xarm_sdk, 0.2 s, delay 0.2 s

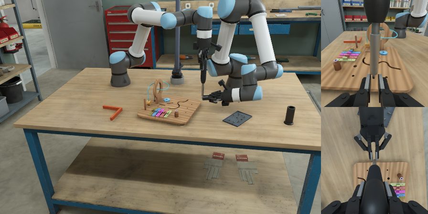R 435 215 289, 2 -2 -100, 97 -23 3, 30. L 444 241 98, -17 -96 -21, -98 17 1, 12. Camera 1915 318 796, -87 -21 -46, -21 98 -5
right.set_servo_cartesian([435.3, 215.2, 289.4, 178.4, 0.7, 76.8])
right.set_gripper_position(302)
left.set_servo_cartesian([444.1, 240.8, 97.7, 177.8, -77.7, -97.8])
left.set_gripper_position(120)

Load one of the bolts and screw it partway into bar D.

right.set_servo_cartesian([439.7, 203.9, 308.8, 178.4, 0.7, 75.8])
right.set_gripper_position(205)
left.set_servo_cartesian([450.8, 273.2, 96.3, 189.7, -73.5, -110.2])
